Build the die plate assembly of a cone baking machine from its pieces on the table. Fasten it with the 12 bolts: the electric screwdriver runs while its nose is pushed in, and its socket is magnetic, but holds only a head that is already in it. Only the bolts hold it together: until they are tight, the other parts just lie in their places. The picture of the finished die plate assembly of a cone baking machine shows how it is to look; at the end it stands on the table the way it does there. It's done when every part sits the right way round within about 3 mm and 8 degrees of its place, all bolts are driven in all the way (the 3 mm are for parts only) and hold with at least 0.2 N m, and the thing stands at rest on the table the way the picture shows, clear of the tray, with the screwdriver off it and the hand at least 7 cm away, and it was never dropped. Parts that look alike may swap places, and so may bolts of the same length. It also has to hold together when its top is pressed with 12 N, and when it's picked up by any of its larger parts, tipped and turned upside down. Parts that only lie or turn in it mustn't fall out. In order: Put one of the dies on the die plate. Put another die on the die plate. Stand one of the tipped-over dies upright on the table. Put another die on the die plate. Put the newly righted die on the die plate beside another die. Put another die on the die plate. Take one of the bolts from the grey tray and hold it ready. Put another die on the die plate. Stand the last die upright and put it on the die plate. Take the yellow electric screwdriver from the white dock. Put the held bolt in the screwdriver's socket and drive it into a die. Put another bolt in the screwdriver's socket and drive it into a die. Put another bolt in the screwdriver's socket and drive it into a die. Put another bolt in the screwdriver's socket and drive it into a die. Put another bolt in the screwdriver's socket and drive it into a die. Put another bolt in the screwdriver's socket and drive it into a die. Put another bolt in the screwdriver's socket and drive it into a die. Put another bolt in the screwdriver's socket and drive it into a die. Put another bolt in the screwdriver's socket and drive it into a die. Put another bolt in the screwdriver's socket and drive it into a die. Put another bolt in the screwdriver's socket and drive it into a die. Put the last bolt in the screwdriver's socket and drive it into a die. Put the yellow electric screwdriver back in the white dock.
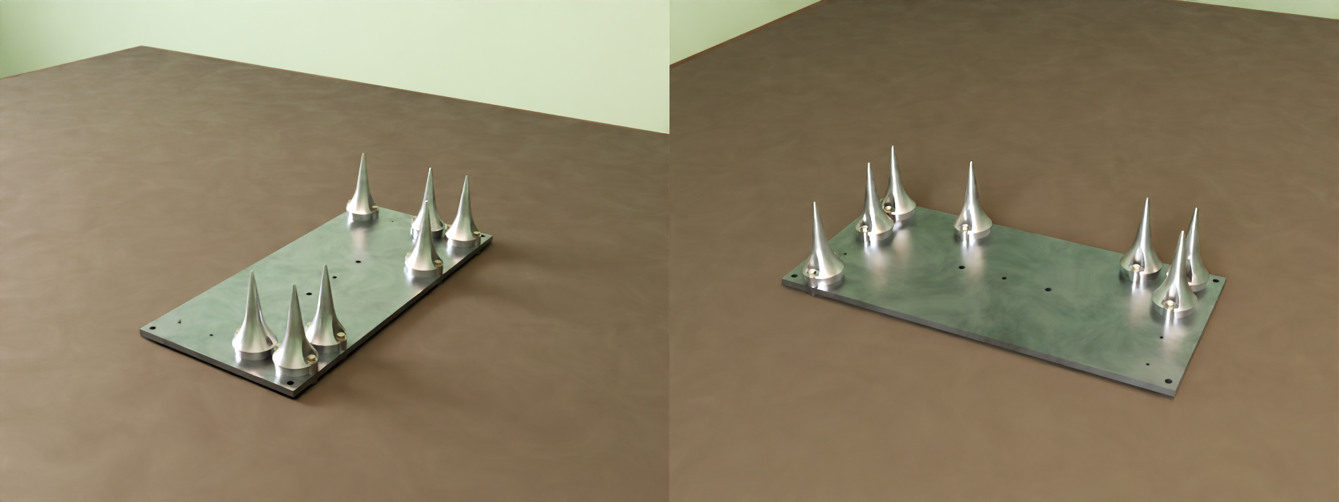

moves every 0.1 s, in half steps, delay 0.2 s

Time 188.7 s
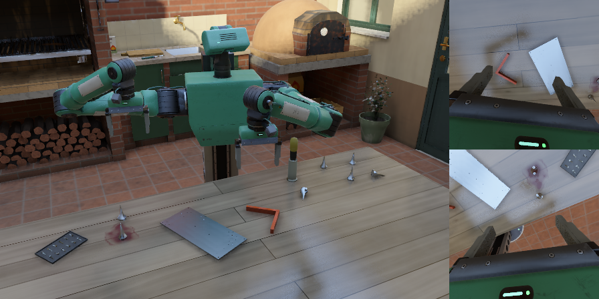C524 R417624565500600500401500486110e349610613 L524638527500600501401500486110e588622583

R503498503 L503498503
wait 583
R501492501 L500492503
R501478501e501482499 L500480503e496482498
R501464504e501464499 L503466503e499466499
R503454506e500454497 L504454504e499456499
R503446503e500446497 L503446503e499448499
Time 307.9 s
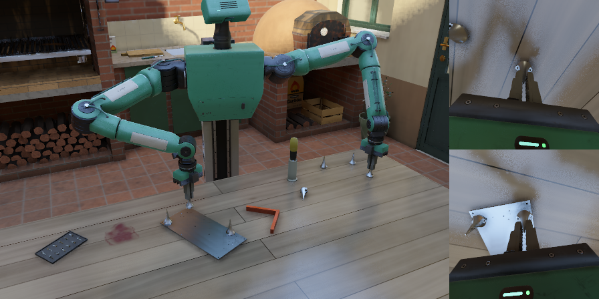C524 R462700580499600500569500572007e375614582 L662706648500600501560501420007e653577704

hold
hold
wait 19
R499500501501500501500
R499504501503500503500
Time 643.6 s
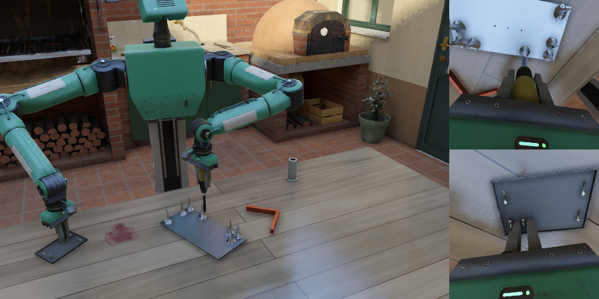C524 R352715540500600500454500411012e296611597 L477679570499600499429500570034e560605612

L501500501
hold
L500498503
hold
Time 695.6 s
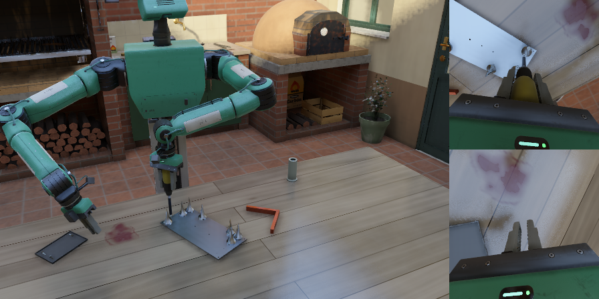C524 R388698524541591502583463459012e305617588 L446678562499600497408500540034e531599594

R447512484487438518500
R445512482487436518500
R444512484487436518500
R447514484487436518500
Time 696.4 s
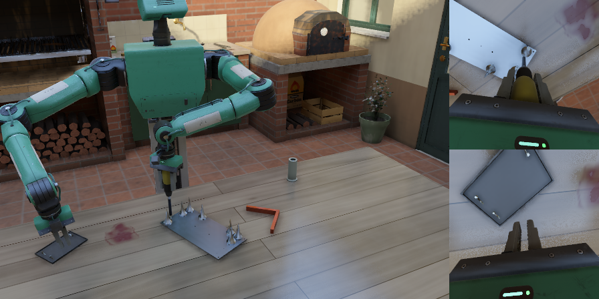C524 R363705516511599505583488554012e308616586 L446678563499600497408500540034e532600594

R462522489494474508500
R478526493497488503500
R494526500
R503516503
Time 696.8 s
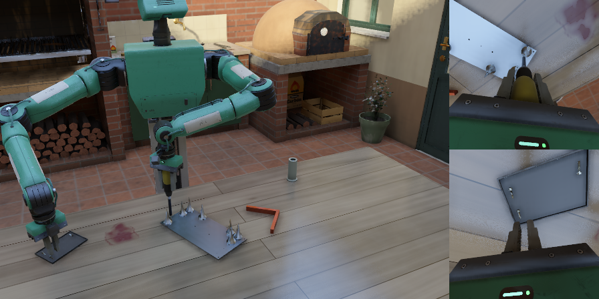C524 R354709512501600501561499579012e308617586 L446678563499600497408500540034e532600594

hold
hold
R500496503
hold
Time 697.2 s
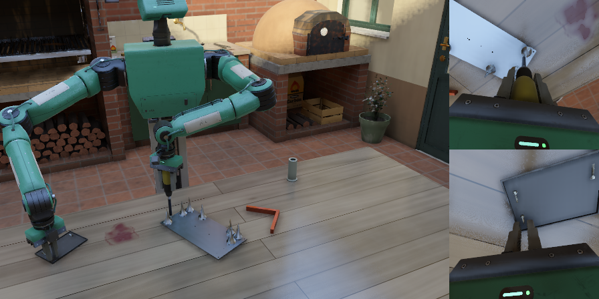C524 R353713512500600500559499580012e309619585 L446678562499600497408500540034e532600594

hold
hold
hold
hold
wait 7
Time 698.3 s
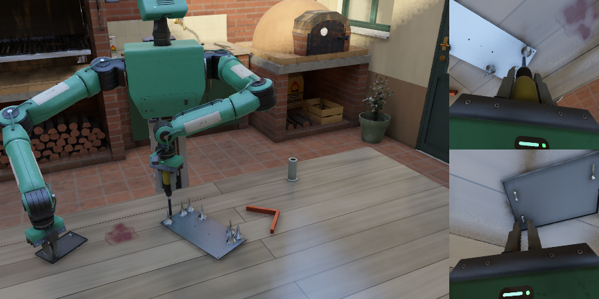C524 R353713512501600500560499580012e309619585 L446678563499600497408500540034e532600594

hold
hold
hold
hold
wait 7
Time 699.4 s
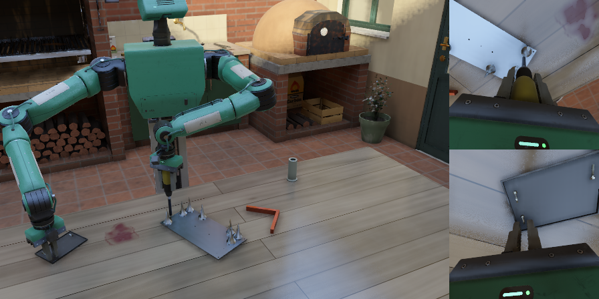C524 R353713512501600500560499580012e309619585 L446678563499600497408500540034e532600594

hold
hold
hold
hold
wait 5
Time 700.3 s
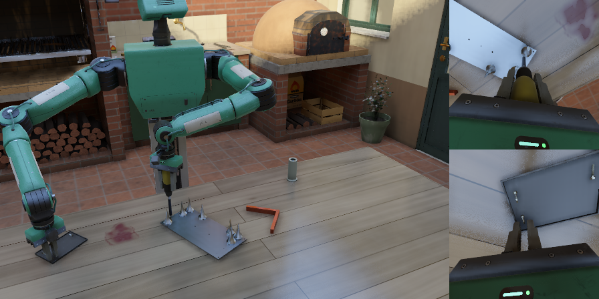C524 R353713512501600500560499580012e309619585 L446678563499600497408500540034e532600594

R500498503500500500488
R493496504 L500498500
R484494504
R487496504 L499498501
R494500503
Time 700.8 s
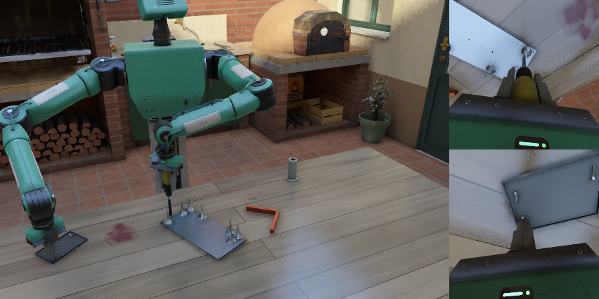C524 R352713512501600501560499580000e309619586 L445678562499600497408500540034e531600594

R500502503 L500498503
R504504504 L503500503
R505502506 L503502503
R507500510
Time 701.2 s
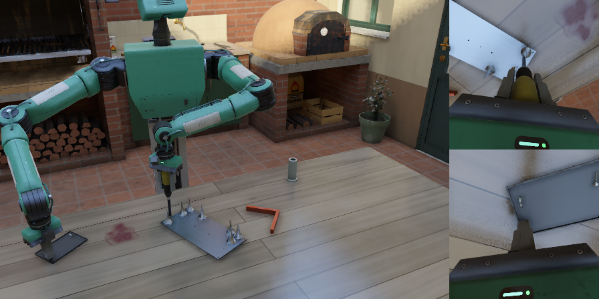C524 R350714513501600501560499580000e308619586 L445679562499600497408500540034e531600594

R507500513 L501502501
R507500513 L503502503
R508500512 L503500503
R508500512
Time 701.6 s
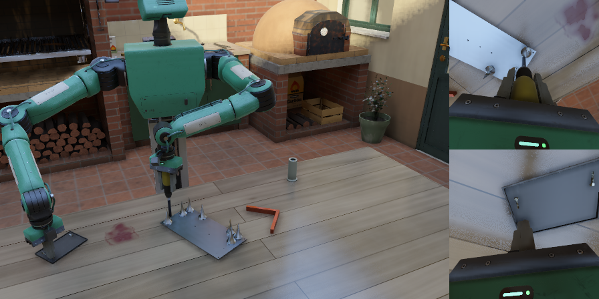C524 R351714514501600500560499580000e308618587 L445680562498600497408500540034e531601594

R507500513
R507500513
R505498512
R503496506499500501514
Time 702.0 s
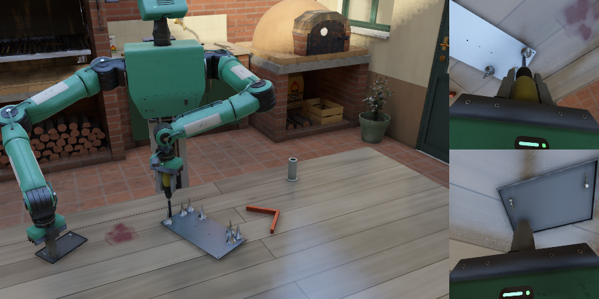C524 R352714516501600500560499580000e307618587 L445680562498600497408500540034e531601594

R501492499499500501512
R505490493500500500525
R506494489
R506498489
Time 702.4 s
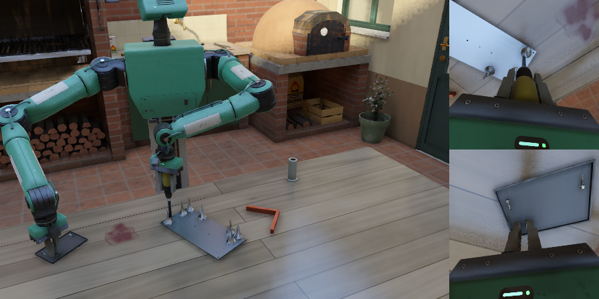C524 R353713516500600500560500580013e306618587 L445680562498600497408500540034e531601594

R503498494
hold
hold
hold
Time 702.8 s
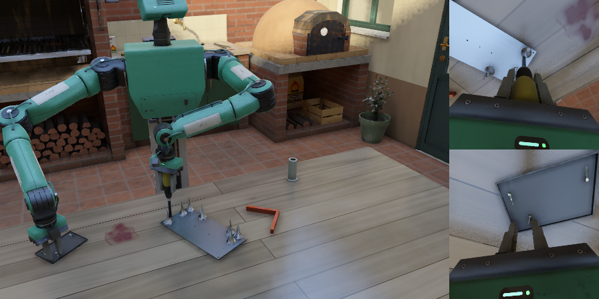C524 R354713514500600500560500580026e308619586 L445680562498600497408500540034e531601594

hold
hold
hold
hold
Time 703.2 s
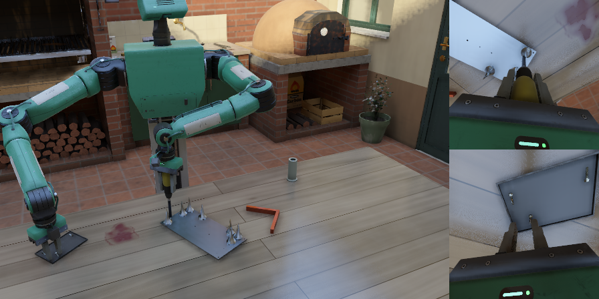C524 R353713514500600500560500580026e308619586 L445680562498600497408500540034e531601594

hold
hold
hold
hold
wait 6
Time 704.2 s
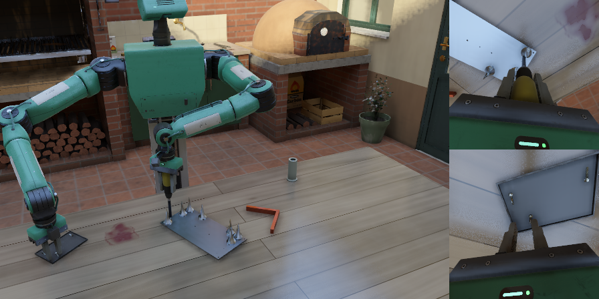C524 R353713514500600500560500580026e308619586 L445680562498600497408500540034e531601594

hold
hold
hold
hold
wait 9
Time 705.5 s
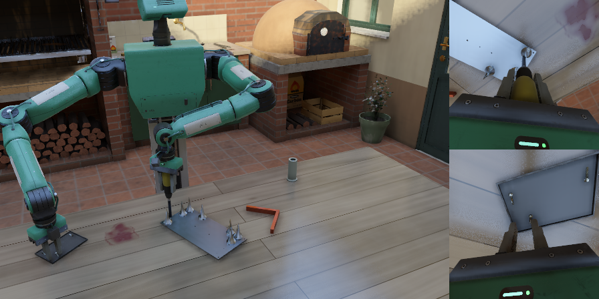C524 R353713514500600500560500580026e308619586 L445680562498600497408500540034e531601594

hold
hold
hold
R503496503500504500486 L500498503
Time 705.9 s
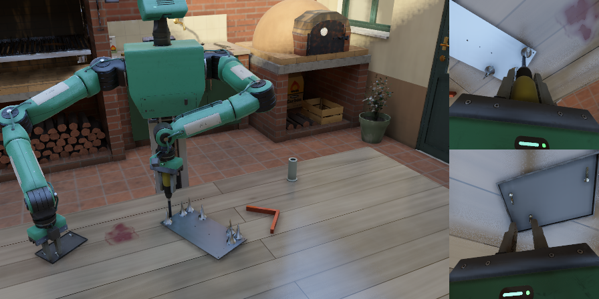C524 R353713514500600500560500580026e308619586 L445680562498600497408500540034e531601594

R505498506500514500500 L500502503
R510498510500524500500 L501506504
R511498512500528500500 L501506504
R510498510500524500500 L501506504
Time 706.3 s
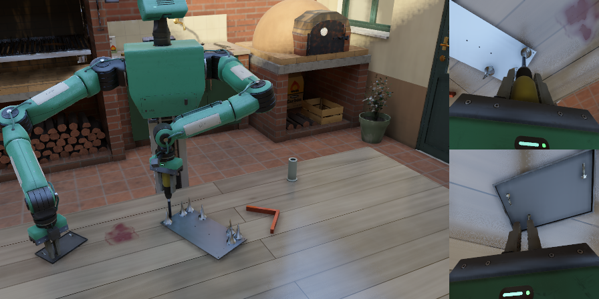C524 R354713515500600500565499576012e308619586 L445681562498600497408500540034e531601594

R505498506500514500500 L501508504501500499500
R503500503 L501512504
R501502501 L501512504
R501504501 L503512503
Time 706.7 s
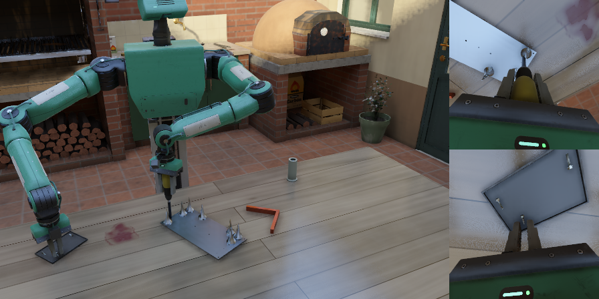C524 R356713516501600500576499565012e308619586 L445682562499600496408500540034e531602594

R501504501
R501504501
R501504501 L503510503
R501506501
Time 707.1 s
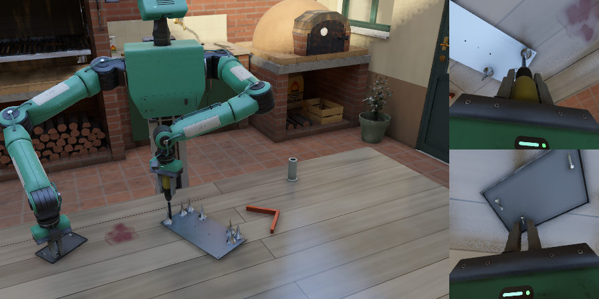C524 R356714516501600501576499566012e309620586 L445683562499600497408500540034e530603594

hold
hold
hold
hold
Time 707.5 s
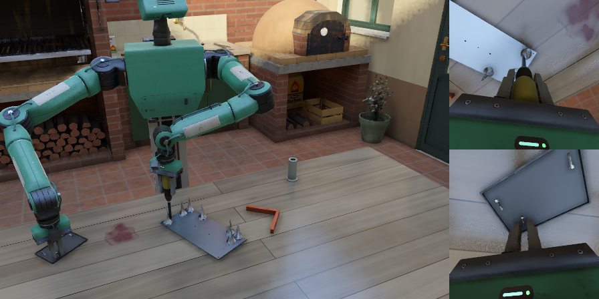C524 R356714516501600500576499566012e309620586 L445683562499600497408500540034e530603594

hold
hold
hold
hold
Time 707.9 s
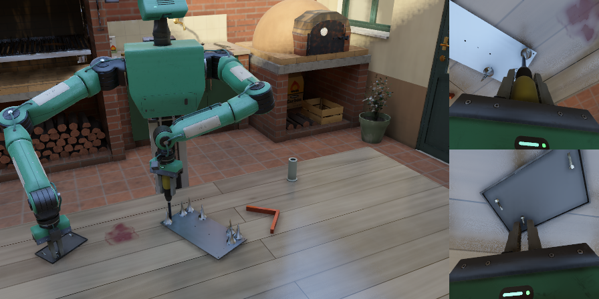C524 R356714516501600500575499566012e309620586 L445683562499600497408500540034e530603594

hold
hold
hold
hold
